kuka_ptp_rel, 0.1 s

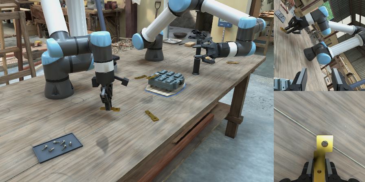R joints -21 -5 142 142 88 -55, 432 -413 65, 9 0 -100, 56 -83 5, 17. L joints 4 48 59 18 34 -120, 594 44 231, -61 -79 0, -39 30 87, 40. Camera 1072 -979 520, -59 69 -42, 76 65 1

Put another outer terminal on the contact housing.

R: PTP_REL {A1 1.03, A2 -3.31, A3 0.87, A4 0.94, A5 -1.72, A6 4.50}
R: GRIP(7.7)
